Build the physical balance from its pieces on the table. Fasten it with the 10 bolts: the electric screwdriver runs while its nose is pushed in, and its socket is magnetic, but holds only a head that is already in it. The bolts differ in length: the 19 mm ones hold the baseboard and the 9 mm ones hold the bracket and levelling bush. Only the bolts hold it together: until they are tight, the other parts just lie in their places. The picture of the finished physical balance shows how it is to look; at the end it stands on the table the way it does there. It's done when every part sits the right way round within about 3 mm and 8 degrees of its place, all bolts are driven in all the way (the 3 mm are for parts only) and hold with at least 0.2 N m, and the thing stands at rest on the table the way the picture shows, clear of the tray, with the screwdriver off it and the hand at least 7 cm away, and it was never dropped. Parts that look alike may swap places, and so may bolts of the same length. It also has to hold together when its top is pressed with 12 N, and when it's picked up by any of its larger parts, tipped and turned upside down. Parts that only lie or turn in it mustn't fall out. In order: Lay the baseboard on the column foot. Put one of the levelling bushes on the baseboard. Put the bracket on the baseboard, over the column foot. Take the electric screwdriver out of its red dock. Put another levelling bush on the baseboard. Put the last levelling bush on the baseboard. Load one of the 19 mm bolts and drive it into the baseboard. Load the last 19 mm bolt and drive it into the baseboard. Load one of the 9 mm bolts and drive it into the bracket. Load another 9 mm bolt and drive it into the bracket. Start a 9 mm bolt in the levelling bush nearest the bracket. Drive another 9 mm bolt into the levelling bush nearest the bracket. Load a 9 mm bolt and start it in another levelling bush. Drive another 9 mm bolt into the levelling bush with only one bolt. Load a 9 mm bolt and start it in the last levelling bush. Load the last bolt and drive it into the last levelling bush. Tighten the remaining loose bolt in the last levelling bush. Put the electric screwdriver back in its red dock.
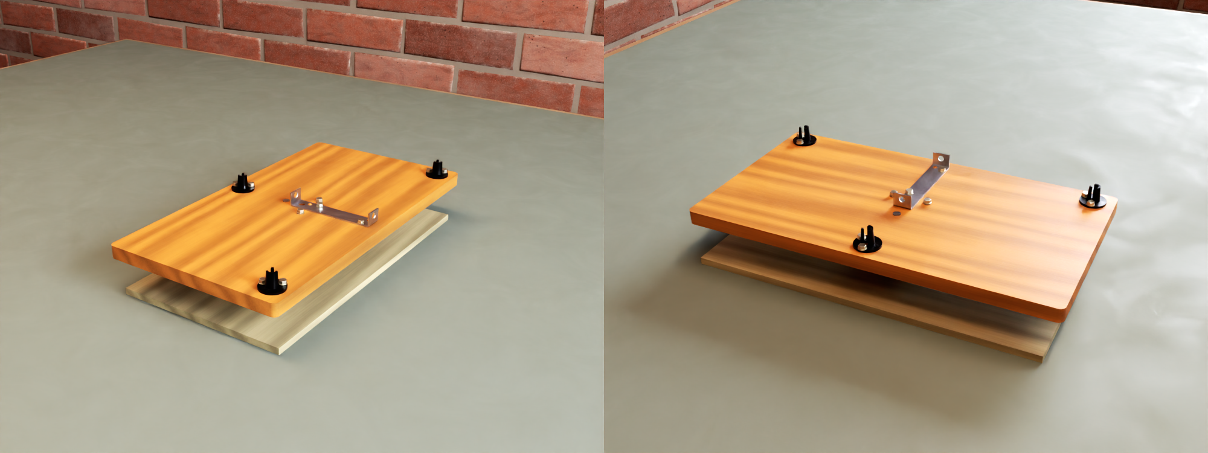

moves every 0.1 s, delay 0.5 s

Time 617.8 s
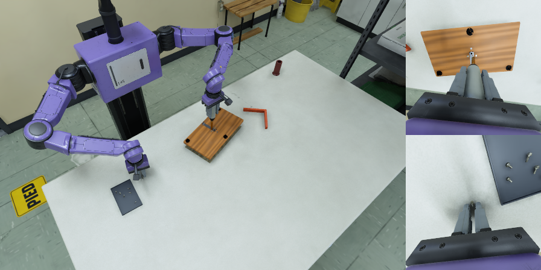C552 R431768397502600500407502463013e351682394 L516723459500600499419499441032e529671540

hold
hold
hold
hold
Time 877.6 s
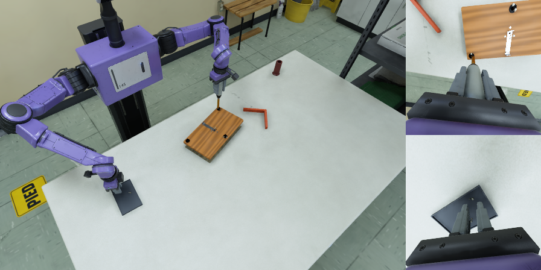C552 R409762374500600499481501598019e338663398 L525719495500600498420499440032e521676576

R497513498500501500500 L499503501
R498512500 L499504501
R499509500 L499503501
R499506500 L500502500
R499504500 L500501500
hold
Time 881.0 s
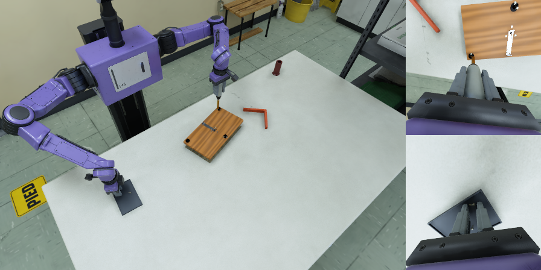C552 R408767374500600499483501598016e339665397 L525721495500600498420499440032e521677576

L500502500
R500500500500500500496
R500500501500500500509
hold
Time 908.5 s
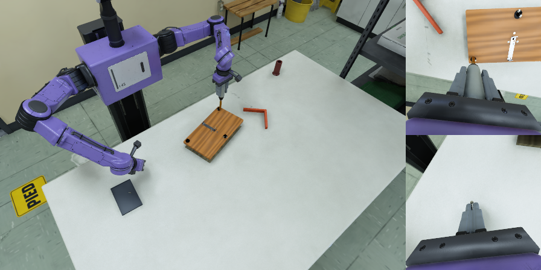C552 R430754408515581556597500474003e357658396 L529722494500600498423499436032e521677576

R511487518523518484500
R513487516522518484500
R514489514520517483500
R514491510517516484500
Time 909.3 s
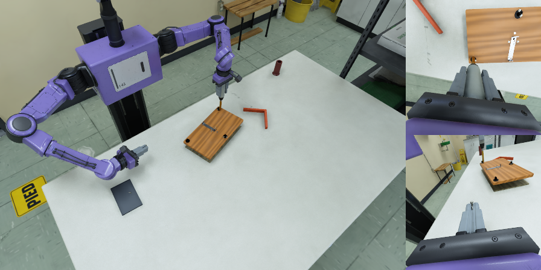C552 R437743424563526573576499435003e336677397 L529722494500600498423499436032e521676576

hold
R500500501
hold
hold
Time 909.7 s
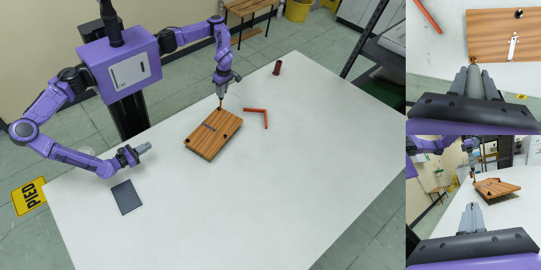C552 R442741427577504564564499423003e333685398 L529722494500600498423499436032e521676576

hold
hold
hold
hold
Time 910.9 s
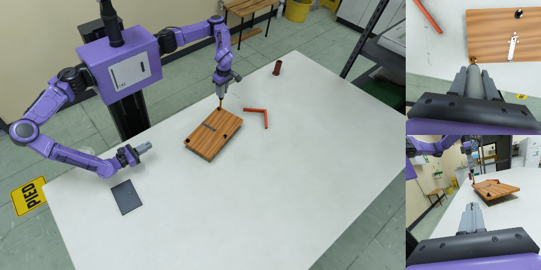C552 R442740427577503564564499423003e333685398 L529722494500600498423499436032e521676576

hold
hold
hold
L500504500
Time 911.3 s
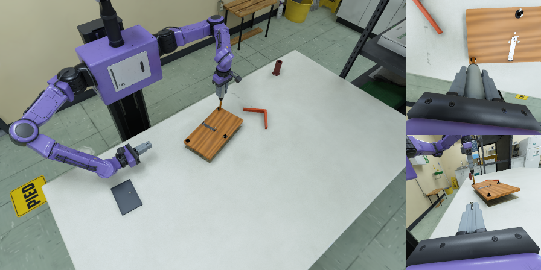C552 R442740427577503564564499423003e333685398 L529723494500600498423499436032e521676576

hold
hold
L500503500500500500500
hold
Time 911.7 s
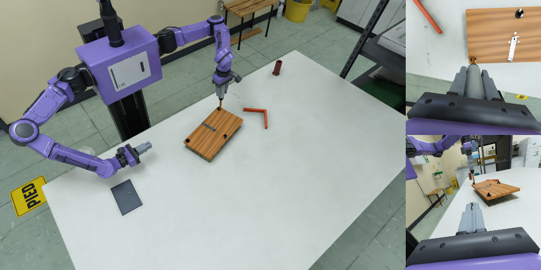C552 R442740427577503564564499423003e333685398 L529723494500600498423499436032e521676576

hold
hold
hold
L500504501
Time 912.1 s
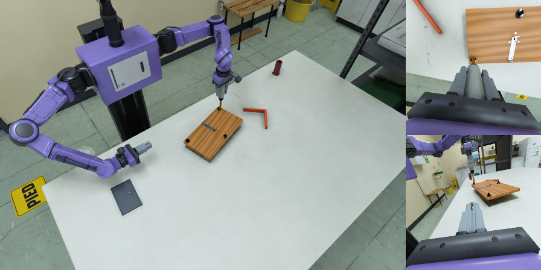C552 R442740427577503564564499423003e333685398 L529723494500600498423499436032e521676576

hold
hold
hold
hold
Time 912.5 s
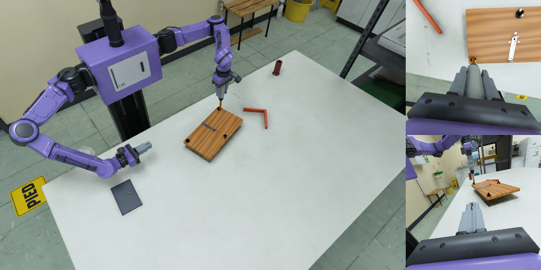C552 R442740427577503564564499423003e333685398 L528723494500600498423499436032e521676576

hold
hold
hold
hold
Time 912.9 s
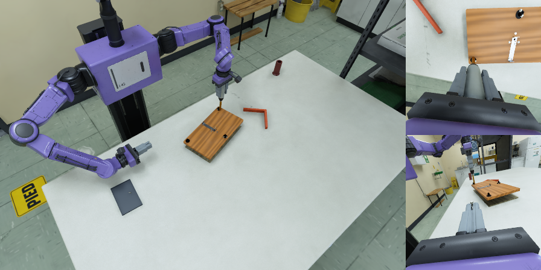C552 R442740427577503564564499423003e333685398 L528723494500600498424499435032e521677576

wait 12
L500503501500499500500
L500501501500496500500
L500499500501495500500
L500496500501496500500
L500493500
L500488500
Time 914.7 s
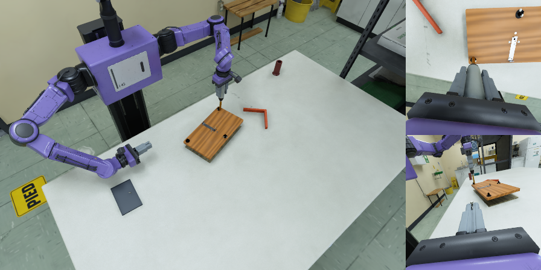C552 R442740427577503564564499423003e333685398 L528723494500600498423499436032e521677576

L499486500
L499490500
L499495499
hold
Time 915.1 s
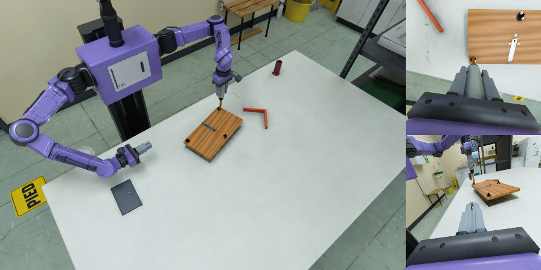C552 R442741427577503564564499423003e333686398 L528723494500600498426499432032e521676576

L500499500
hold
hold
hold
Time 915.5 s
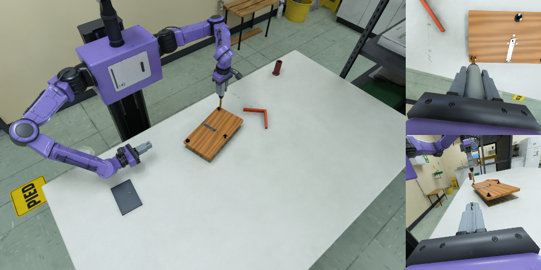C552 R442740427577503564564499423003e333685398 L528719494501600498426499432032e521676575

hold
hold
hold
hold
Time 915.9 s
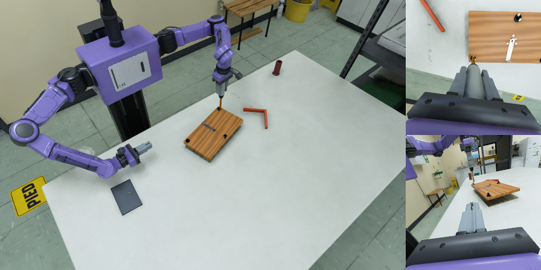C552 R442740427577503564564499423003e333685398 L528719494501600498426499432032e521676575

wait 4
L496495497
L491491493
L481488485500501500500
L471488476e510494475
L461489469500502500500
L456490465
L454488464500502500500
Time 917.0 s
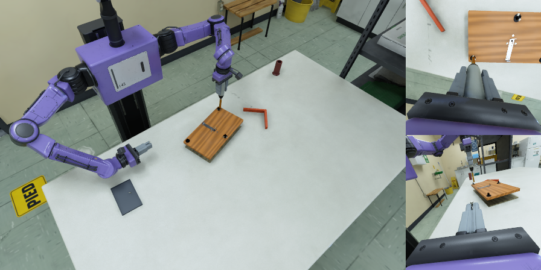C552 R442740427577503564564499423003e333685398 L528718494500600498427499432032e521675575

L454488464e508483453
L454489465499502501500
L453491465499502501500
L454491465
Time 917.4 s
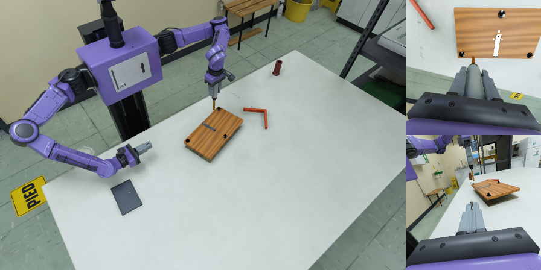C552 R442741427577504564564499423003e332686399 L517714485501600499425500433032e524673567

L454490466500501500500e494484448
L454489466499502500500
L454489466
L455489466
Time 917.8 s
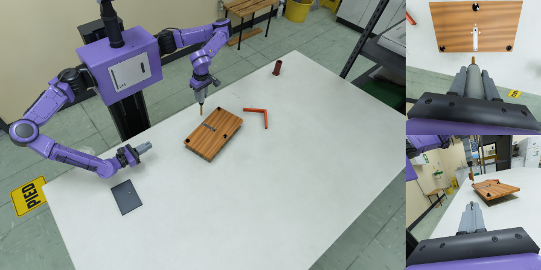C552 R442740427577503564564499423003e332686399 L500710472500600499424500435032e527667550

L456489465500501500500e479486450
L455490464500502501500
L454491463
L454492463499502501500
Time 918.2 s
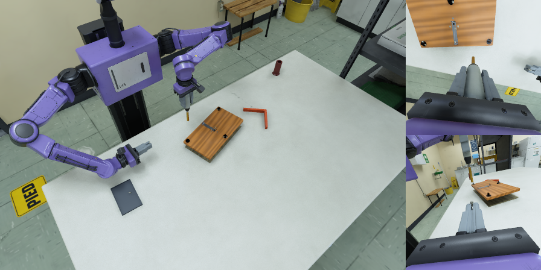C552 R442741427577503564564499423003e332686399 L482706458501600499422500437032e524659527

L454491464e465492457
L455490466
L457490469499501500500
L465491473
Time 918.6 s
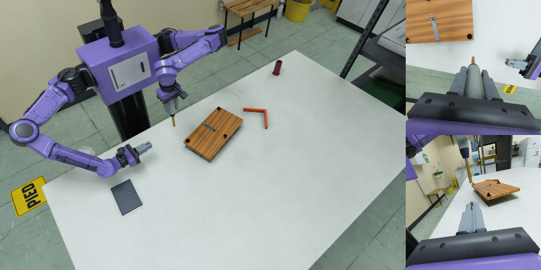C552 R442741427577503564564499423003e333686398 L467703447501600499421500438032e518655513

L474493479499501500500e476500480
L485496487
hold
L500499498
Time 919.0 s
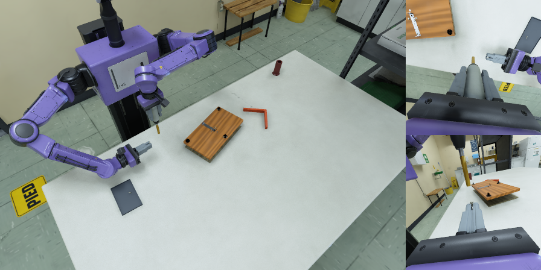C552 R442741427577503564564499423003e333686398 L451700434500600499421500439032e505651497

hold
hold
hold
hold
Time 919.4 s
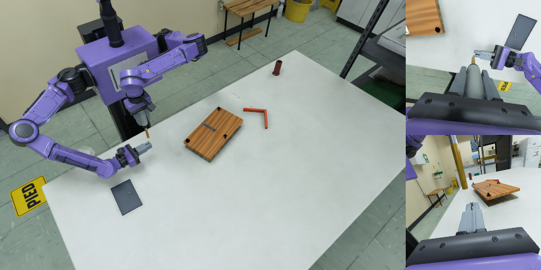C552 R442741427577503564564499423003e333686398 L441699427501600499420500440032e494650488

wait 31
L500501500
L501508499
L502514498
L502515497
L502512498
L500509499
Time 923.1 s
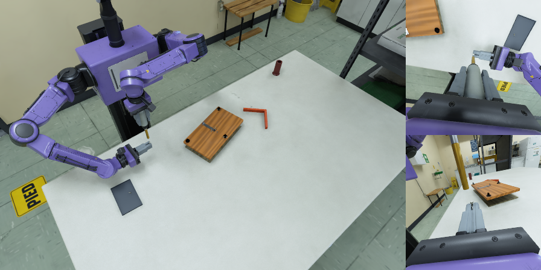C552 R442741427577503564564499423003e333686398 L442699427501600498420499440032e495650488

R500499500 L500507500
L500505500
L500505500
R500499501500500499509 L500506500
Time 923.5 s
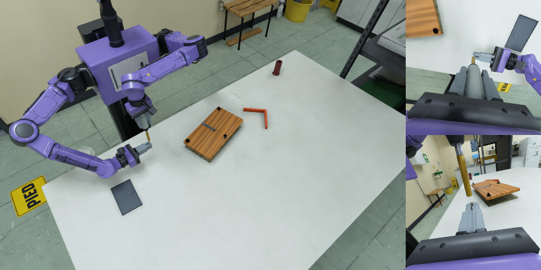C552 R442741427577503564564499423003e333686398 L442703426501600499420500440032e495652487

L500506501
hold
hold
hold
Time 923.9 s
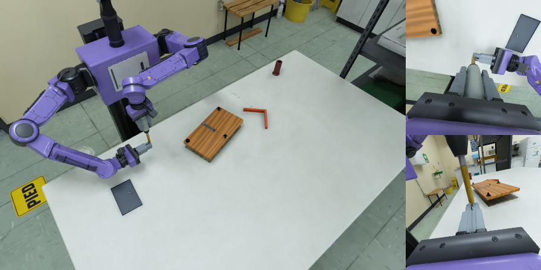C552 R442741427577504564564499423003e333686398 L442706426500600499420500440032e495654487

L500503500
hold
L500503501
hold
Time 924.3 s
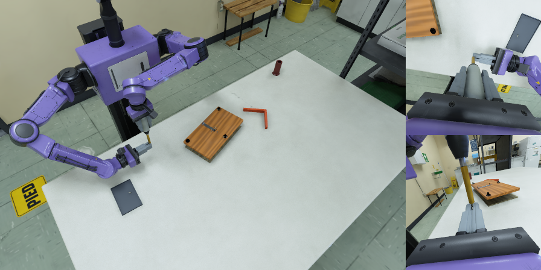C552 R442741427577504564564499423003e333686398 L442707426501600499420500440032e496654487

L499503501
L498503500
hold
L499502500
hold
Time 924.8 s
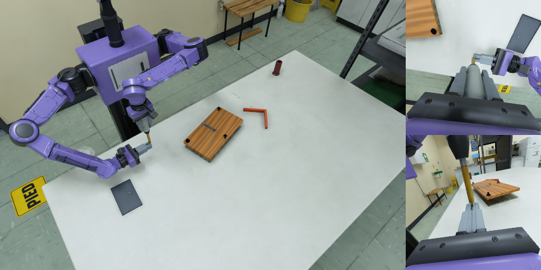C552 R442741427577504564564499423003e333686398 L443707426501600499420500440032e496654487

L500501501
L499500501
L499499501
R500498500 L498499500
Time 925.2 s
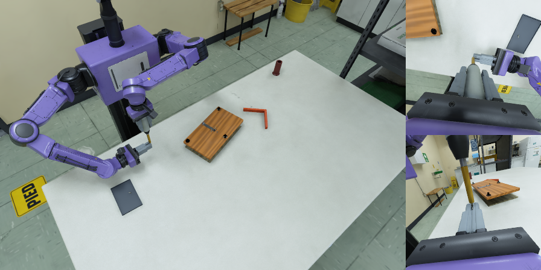C552 R442741427577504564564498423003e333686398 L443707426501600499420501440032e495654487

hold
hold
L499501501
hold
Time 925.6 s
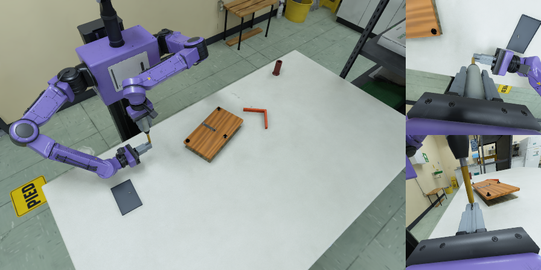C552 R442741427577504564564498423003e333686398 L443707426501600499420500440032e495654487

hold
hold
hold
hold
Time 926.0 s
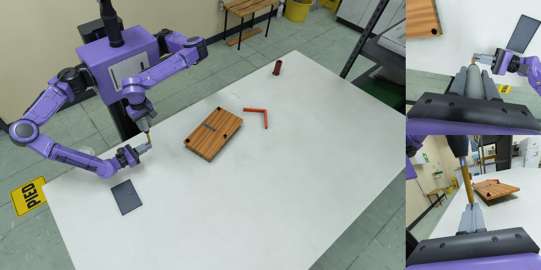C552 R442741427577503564564498423003e333686398 L442706426502600499420500440032e495653487

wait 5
L499498500
L500495500
L499491501
L499488502
L499485503e500496502
L499485503
L499489503
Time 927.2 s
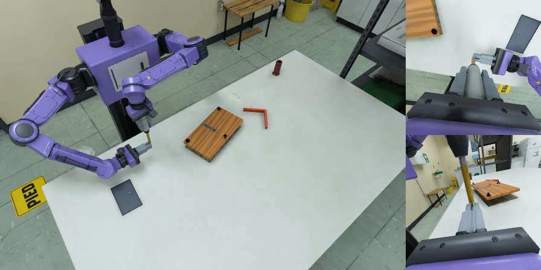C552 R442740427577503564564498423003e333686398 L443706426501600499420500440032e495653487

hold
hold
hold
hold
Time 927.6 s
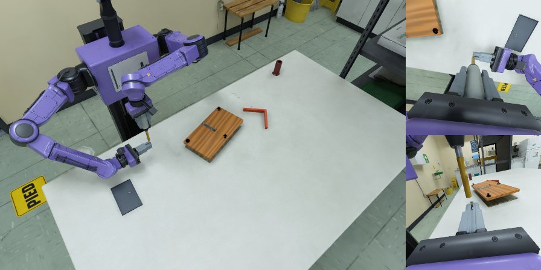C552 R442740427577503564564498423003e333686398 L442701426500600498420499440032e495651488

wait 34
R499500499
R492501494
R486501488499500501500
R483503482496500505500
R485504480493500510500
R489506482488500515500
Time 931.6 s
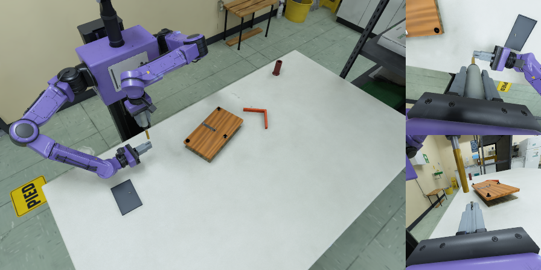C552 R442740427577503564564498423003e333686398 L442700427501600498420499440032e495651488

R494507485485500519500
R497507486483500521500e494481503
R498506485483500521500
R497506483483500521500
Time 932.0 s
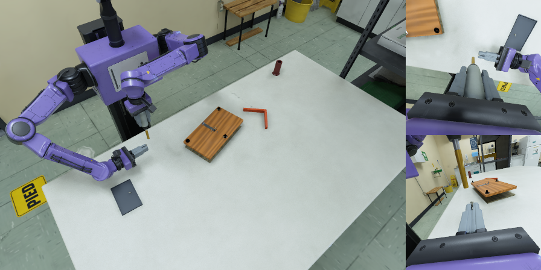C552 R438741422577507563564499423003e330684400 L442700427500600498420499440032e495651488

R497506482483500521500 L500499500
R497506482482500521500
R497505482482500521500
R496505483482500522500
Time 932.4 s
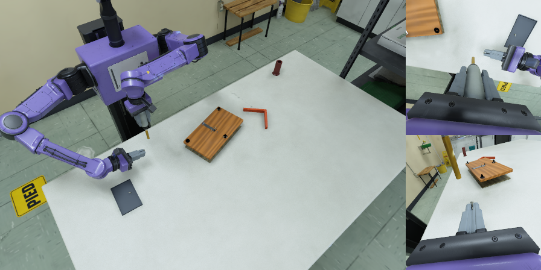C552 R435745415571540559564500423003e326676401 L442700427501600498420500440032e495651488

R496504483483500522500
R495504483483500522500
R495504483483500521500
R495504484482500521500e551458513
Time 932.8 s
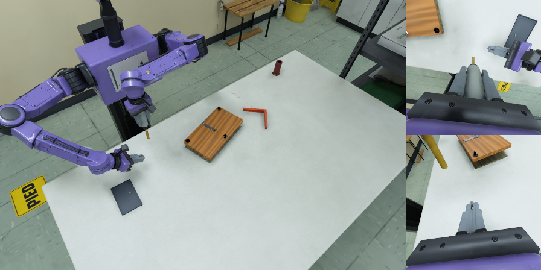C552 R433747409559565549564500423003e329668401 L442700427501600499420500440032e495651488

R495504485482500521500
R495504486482499521500
R495506486484500520500
R496513484487500517500
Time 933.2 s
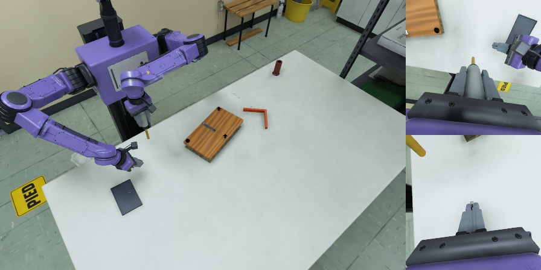C552 R431750401535589530564501423003e346648401 L442700427501600499420500440032e495651488

R497521483491500512500
R499527488495500506500
R500528495e518515494
R499526500
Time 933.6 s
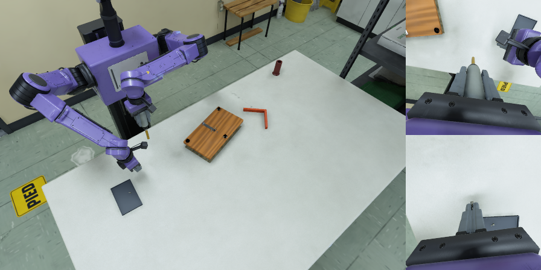C552 R428751396513598512564501423003e361637406 L442700427501600499420500440032e495651488

R499522501
R499517500
R500512500500500500514
R500507500500500500510
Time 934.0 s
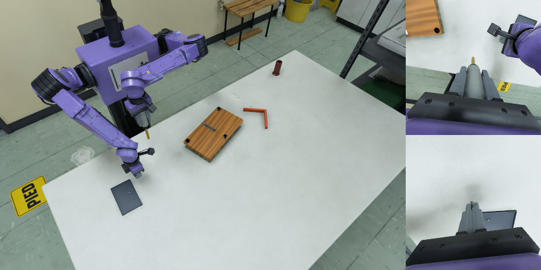C552 R427760390499600502563502423003e379637409 L442700427501600498420500440032e495651488

hold
hold
hold
hold
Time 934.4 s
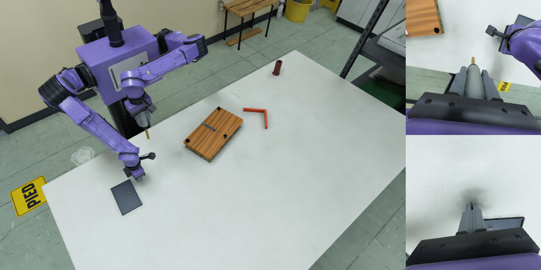C552 R427767391499600501563502423003e382642407 L442700427501600498420499440032e495651488

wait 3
R500496501
R500493501
R500489500
R501488500
R501488500
R501491500
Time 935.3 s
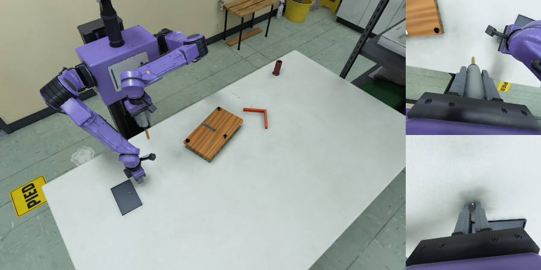C552 R427768390499600501563502423013e383642407 L442700427500600498420499440032e495651488

hold
R500498500
hold
hold
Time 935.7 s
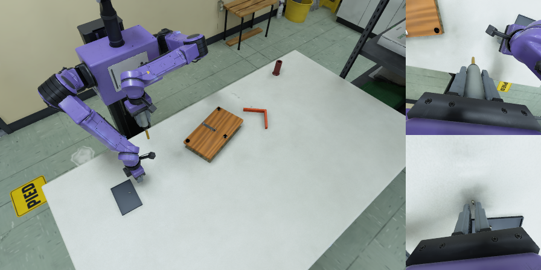C552 R427764391499600501563502423013e381639408 L442700427500600498420499440032e495651488

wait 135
R500502500
R499507499e501506497
R498512499
R498513499500501500500
R499511500
R500508500
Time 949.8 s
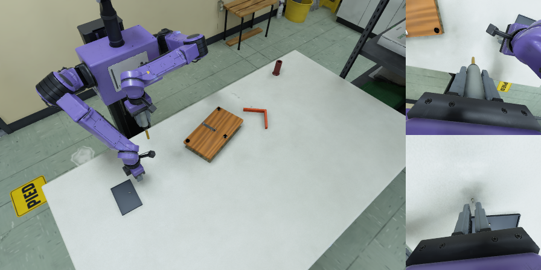C552 R427762390499600501563502423013e381639409 L442700427501600498420499440032e495651488

R500504500
hold
hold
hold
